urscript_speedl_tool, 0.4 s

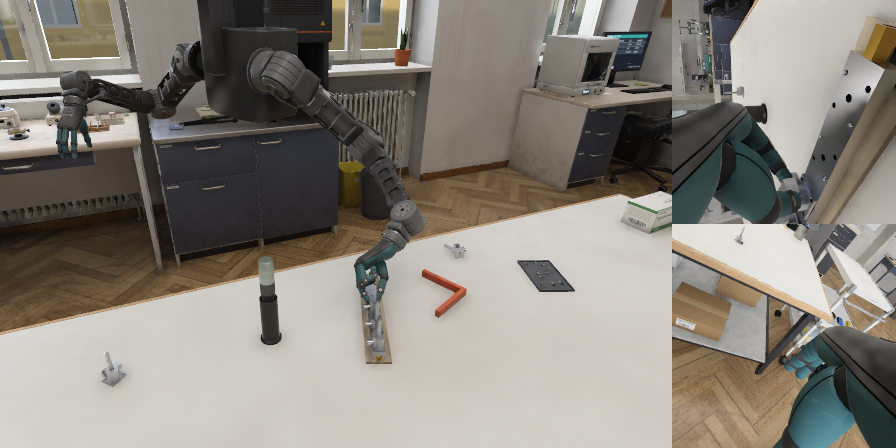R -838 452 1374, 0 100 0, 4 0 -100, 96, tips 15 -12 123, 21 106 124, 4 106 125, -13 107 122. L 97 639 842, 5 67 -74, 100 -4 3, 2, tips 16 -35 124, 16 -58 125, 7 -45 63, -11 -43 55. Base. Camera 685, 1 46 89, 100 -1 0

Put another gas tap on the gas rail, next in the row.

speedl(in_tool([0.000, 0.000, 0.000, 0.00, 0.00, 0.00]), a=5) # right
rq_move(0) # right
set_thumb([0.000, 0.000, 0.000]) # right
set_index([0.000, 0.000, 0.000]) # right
set_middle([0.000, 0.000, 0.000]) # right
set_ring([0.000, 0.000, 0.000]) # right
speedl(in_tool([-0.001, 0.000, -0.001, 0.02, 0.03, 0.01]), a=5) # left
rq_move(255) # left
set_thumb([0.000, 0.000, 0.000]) # left
set_index([0.000, 0.000, 0.000]) # left
set_middle([0.000, 0.000, 0.000]) # left
set_ring([0.000, 0.000, 0.000]) # left
set_base([0.000, 0.000, 0.000])
